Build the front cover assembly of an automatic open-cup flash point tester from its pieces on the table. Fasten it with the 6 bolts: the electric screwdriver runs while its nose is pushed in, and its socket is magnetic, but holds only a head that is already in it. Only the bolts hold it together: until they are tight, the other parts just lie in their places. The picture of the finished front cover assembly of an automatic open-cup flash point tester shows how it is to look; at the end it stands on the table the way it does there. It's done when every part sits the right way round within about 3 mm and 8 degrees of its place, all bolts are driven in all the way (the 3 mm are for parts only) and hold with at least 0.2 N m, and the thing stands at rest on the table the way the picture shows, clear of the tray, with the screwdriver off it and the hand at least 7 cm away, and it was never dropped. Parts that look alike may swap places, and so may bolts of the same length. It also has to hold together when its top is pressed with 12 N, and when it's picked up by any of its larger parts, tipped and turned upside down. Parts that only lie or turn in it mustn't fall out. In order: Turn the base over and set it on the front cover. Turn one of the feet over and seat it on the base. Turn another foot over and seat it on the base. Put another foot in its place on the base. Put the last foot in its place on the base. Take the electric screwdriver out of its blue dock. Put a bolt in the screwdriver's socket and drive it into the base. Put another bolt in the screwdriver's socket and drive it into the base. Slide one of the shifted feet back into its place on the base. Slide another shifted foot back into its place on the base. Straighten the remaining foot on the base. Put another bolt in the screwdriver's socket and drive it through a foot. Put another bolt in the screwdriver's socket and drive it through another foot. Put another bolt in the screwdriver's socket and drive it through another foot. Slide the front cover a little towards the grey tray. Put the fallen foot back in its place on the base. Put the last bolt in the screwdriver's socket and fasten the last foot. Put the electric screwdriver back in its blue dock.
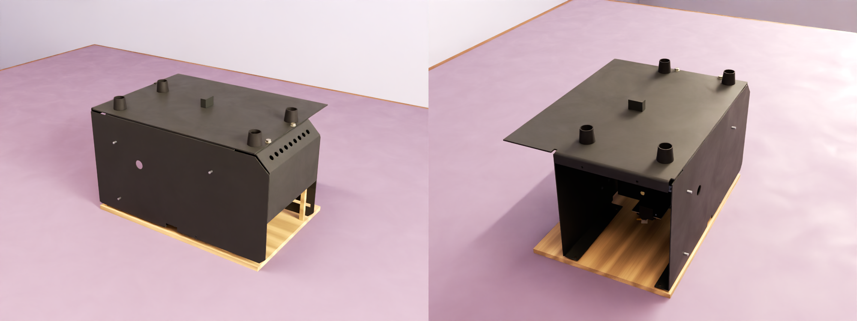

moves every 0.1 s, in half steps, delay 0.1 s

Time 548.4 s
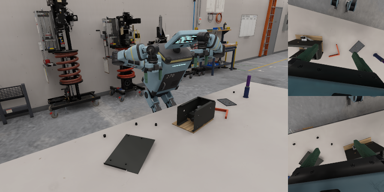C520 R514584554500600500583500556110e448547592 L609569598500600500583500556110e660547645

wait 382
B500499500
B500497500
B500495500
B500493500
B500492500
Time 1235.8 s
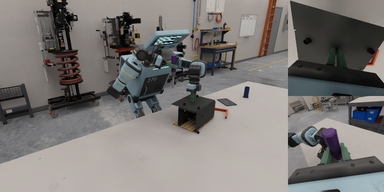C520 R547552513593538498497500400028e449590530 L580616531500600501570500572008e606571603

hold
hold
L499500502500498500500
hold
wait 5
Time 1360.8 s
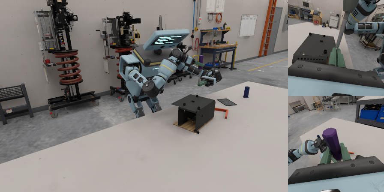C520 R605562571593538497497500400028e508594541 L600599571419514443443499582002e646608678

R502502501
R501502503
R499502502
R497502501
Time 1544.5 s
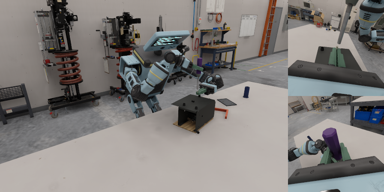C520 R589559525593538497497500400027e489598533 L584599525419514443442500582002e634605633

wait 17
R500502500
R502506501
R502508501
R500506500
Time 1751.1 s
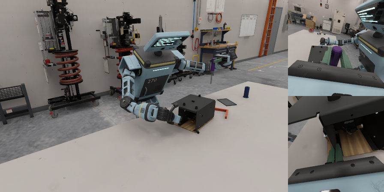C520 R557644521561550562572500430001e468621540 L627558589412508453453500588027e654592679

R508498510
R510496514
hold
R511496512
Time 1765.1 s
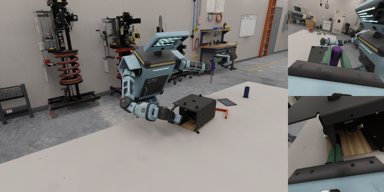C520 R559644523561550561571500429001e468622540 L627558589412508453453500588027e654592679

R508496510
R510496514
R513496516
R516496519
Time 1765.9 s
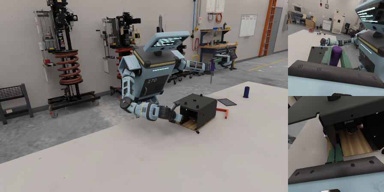C520 R561644525561550561570500429001e468623541 L626558589412508453453500588027e654592679

R515494520
R515494520
R514496519
R515496517
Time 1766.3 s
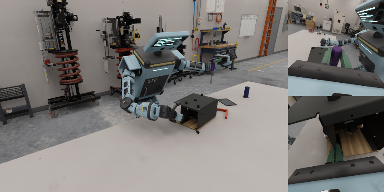C520 R562644527562550561570500429001e468623541 L627558589412508453453500588027e654592679

R515496517
R515496520
R515496520
R514496519
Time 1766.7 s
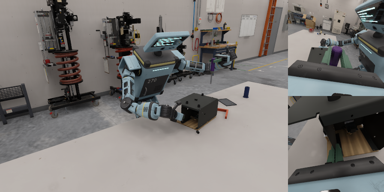C520 R564644528562550560570500428001e469624542 L626558589412508453453500588027e654592679

R512496518
R512496521
R512496521
R514496519
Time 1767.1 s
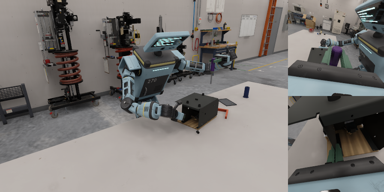C520 R565644530562551560570500428001e469624542 L626558589412508453453500588027e654592679

hold
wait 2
R505496511
R503496507
R501496506
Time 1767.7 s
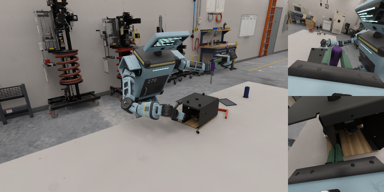C520 R566644530562551560570500428001e469624542 L626558589412508453453500588027e654592679

R499496504
hold
hold
hold
hold
R498496503
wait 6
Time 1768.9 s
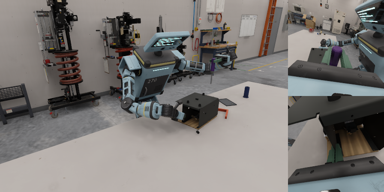C520 R566644531562551560570500428001e469624542 L627558589412508453453500588027e654592679

hold
hold
hold
hold
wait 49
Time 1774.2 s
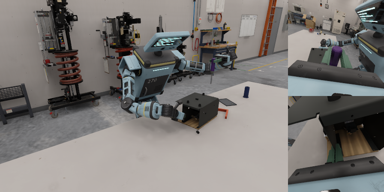C520 R566644531562551560570500428001e469624542 L627558589412508453453500588027e654592679

hold
R498496503501494498521
hold
R497500501
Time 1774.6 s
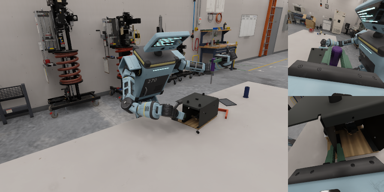C520 R566643531561550561571500429015e469624542 L627558589412508453453500588027e654592679

L500500500
hold
R500502500
hold
hold
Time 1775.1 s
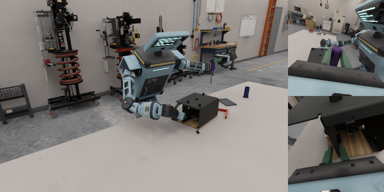C520 R566644531561550562571500430022e470624542 L627558589412508453453500588027e653592679

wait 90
R495500497
R488500489
R478500472499502502506
R464500453498506503500
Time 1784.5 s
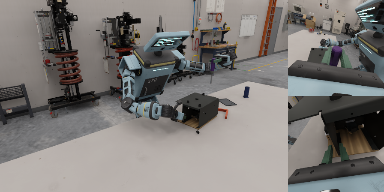C520 R564644529561550562571500430022e470624542 L627558589412508453453500588027e654592679

R466498437495512504500
R481496429493520507500
R505496426493528510500
R528496427492532512500
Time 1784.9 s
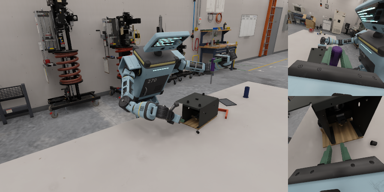C520 R558643515565555552563500422028e466620539 L627558589412508453453500588027e653592679

R547496433491532513505
R559496439491532513500
R563498444493532514497
R558502448493532514500
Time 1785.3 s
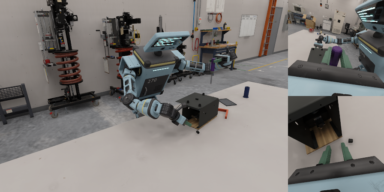C520 R569643501570564533542500409033e474615536 L627558589412508453453500588027e654592679

R547508457495526511500
R535516471497520508500
R523518482497512505500
R510516490498506503500
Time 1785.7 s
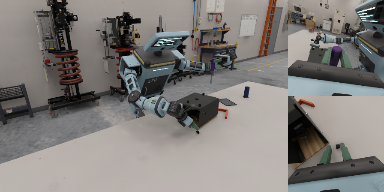C520 R578645493569570519526501403030e484610535 L627558589412508453453500588027e654592679

R504508498
R500504500
hold
hold
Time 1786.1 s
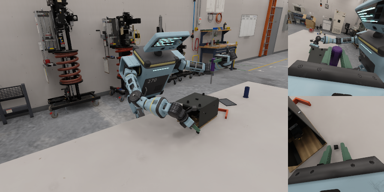C520 R579647492568571517525500403030e486609536 L627558589412508453453500588027e654592679

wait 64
R500502500
R502506501
R504508501
R504508501
R506508502
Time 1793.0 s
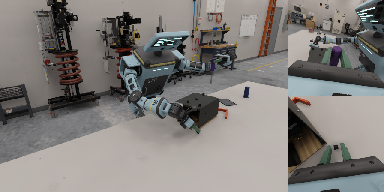C520 R579648492568571517525500403030e486610536 L627558589412508453453500588027e654592679

R506508502500502500500
R503508502
R503510502
R503510502
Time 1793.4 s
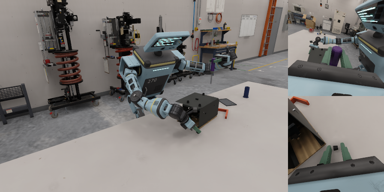C520 R580649492569571517524500403030e487610536 L627558589412508453453500588027e654592679

R503508502
R500508500
R498506499
R498504499
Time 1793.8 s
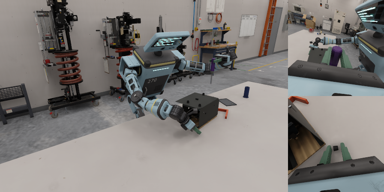C520 R581651492569571517524500403030e488611537 L627558589412508453453500588027e654592679

R500504500
R500506500
R499506502
R499504502
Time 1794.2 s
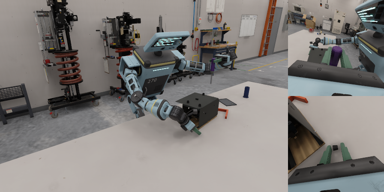C520 R581653492569571517524500403030e488611537 L627558589412508453453500588027e654592679

R500500500 L500500500
hold
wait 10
R502498501
R503498502500500500497
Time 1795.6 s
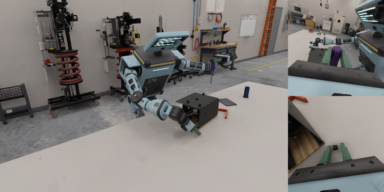C520 R581653492569571517524500403030e488611537 L627558589412508453453500588027e654592679

hold
R502500501500500500497
hold
R500500500500500500497
